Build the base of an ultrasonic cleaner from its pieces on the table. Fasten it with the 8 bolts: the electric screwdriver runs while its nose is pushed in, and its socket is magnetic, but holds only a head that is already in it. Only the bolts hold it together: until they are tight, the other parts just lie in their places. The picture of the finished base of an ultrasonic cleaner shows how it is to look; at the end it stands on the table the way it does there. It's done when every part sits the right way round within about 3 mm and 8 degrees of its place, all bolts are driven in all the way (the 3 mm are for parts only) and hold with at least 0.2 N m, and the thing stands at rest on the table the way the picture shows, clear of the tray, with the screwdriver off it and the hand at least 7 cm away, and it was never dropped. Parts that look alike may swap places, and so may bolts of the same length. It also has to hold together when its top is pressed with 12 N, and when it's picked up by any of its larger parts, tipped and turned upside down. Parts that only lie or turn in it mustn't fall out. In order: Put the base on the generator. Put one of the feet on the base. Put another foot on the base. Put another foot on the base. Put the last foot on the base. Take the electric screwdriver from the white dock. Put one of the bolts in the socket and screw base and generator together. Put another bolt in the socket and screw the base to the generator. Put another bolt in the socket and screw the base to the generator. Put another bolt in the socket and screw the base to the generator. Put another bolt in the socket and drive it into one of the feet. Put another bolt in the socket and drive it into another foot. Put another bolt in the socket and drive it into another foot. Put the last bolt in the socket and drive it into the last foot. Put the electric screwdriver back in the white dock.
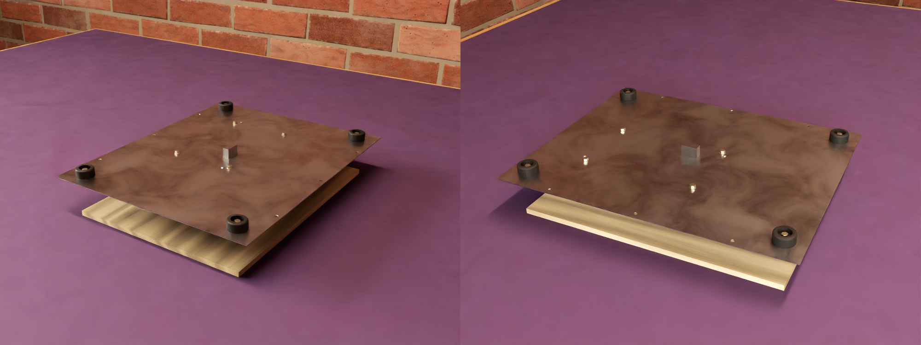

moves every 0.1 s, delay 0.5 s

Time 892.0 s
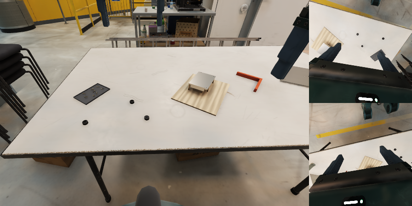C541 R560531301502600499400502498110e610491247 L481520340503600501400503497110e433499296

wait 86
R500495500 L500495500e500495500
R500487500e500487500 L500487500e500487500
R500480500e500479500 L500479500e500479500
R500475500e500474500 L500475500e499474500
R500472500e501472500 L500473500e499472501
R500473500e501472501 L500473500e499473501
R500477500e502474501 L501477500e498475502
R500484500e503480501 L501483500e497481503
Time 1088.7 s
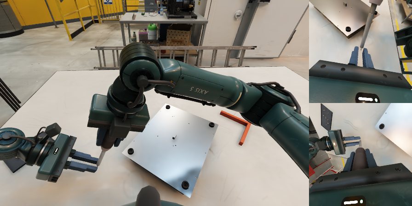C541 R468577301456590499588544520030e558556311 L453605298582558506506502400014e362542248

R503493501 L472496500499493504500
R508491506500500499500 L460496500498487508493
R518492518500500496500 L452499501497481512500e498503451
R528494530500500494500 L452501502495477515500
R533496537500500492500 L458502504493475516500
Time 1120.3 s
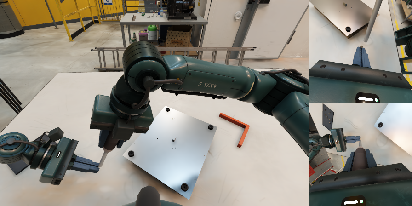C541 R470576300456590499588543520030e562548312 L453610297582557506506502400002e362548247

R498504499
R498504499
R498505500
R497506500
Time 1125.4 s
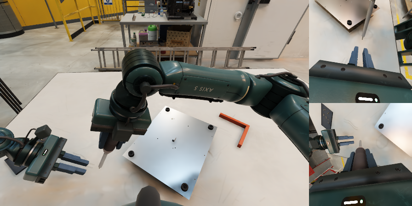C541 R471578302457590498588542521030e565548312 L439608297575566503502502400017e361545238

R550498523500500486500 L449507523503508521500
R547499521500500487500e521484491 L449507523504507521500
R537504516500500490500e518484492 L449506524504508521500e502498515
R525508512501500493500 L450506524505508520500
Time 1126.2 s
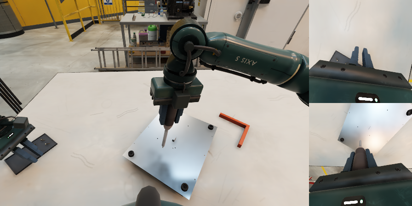C541 R511575320493600500597507521030e585537305 L394612309524597498478503402013e362543244

L499507500
hold
L500500500
hold
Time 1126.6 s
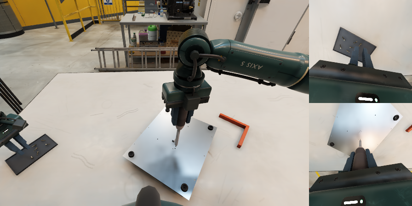C541 R516582322497600500598503521030e587540305 L377618317502600502469503405013e362545248

hold
hold
hold
hold
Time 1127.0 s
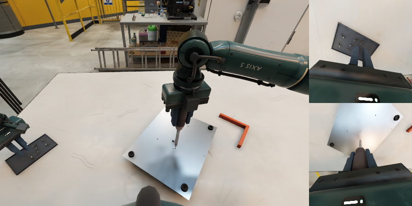C541 R516582322497600500598503521030e587540305 L376620317501600503468503405013e362546248

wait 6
R500500500
R500502500
R500504500
R500505500
R500505500
R500504500
R500503500
R500503500
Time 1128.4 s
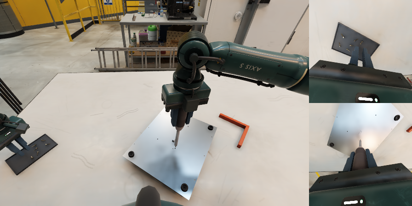C541 R516583322497600500598503521030e587540305 L376620317501600503468503405013e363546248

hold
R500501501
hold
R500501500
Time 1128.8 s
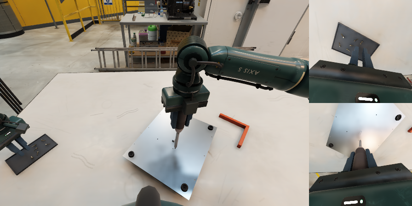C541 R516584322497600500598503521030e587541305 L376620317501600503468503405013e363546249

hold
hold
R500499500
R500500500
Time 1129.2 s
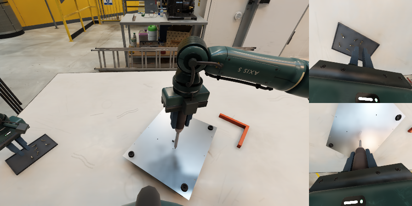C541 R516585322497600500598503521030e587542305 L376620317501600503468503405013e363546248

hold
R500500500
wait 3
Re497510501
hold
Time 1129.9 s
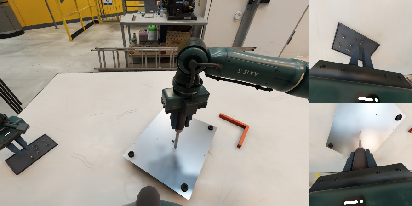C541 R516585322497600500598503521030e587542305 L376620317501600503468503405013e363546248

hold
hold
hold
hold
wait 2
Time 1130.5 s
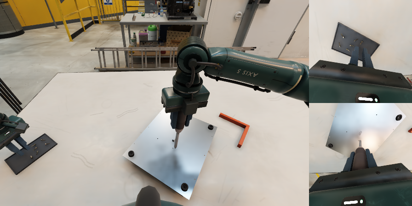C541 R516585322497600500598503521030e587544305 L376619317501600503468503405013e362545248

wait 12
R500500500 L500502500e500497502
R500501500 L500506500
R500503500 L501510500500501500500
R500503500 L501515499500502500500
R500502500 L501516500500502500500
R500503500 L501514500
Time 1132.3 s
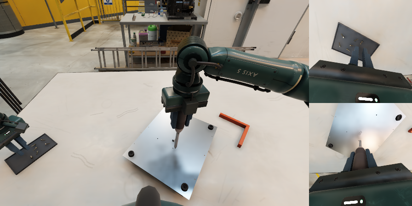C541 R516585322497600500598503521030e587544305 L376619317501600503468503405013e363545249

R500504500 L500510500
R500505500 L499507500
L500504500
hold
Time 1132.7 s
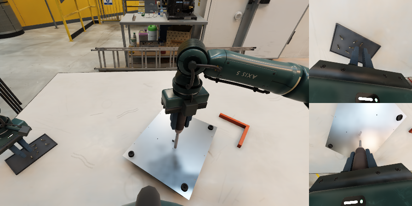C541 R516586322497600501598503521030e587544305 L377625317501600503467503406013e363546250

hold
L500501500500500500487
R500504500
hold
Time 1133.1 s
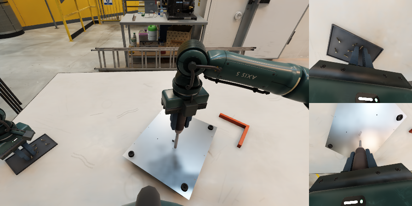C541 R516586322497600501598503521030e587545305 L377629317501600503466503406013e363547251

hold
hold
hold
hold
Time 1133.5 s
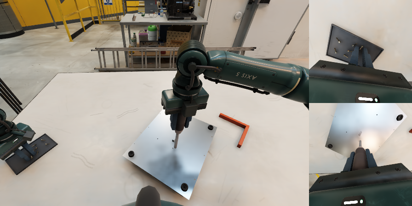C541 R516586322497600501598503521030e587545305 L377629317501600503466503406013e363547251

hold
hold
hold
hold
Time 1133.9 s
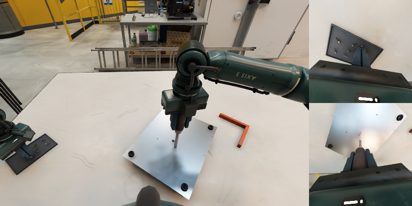C541 R516587323497600501598503521030e587545305 L377629317501600503466503406002e363547251

R500504500
L500500501
L500496501
L500489501
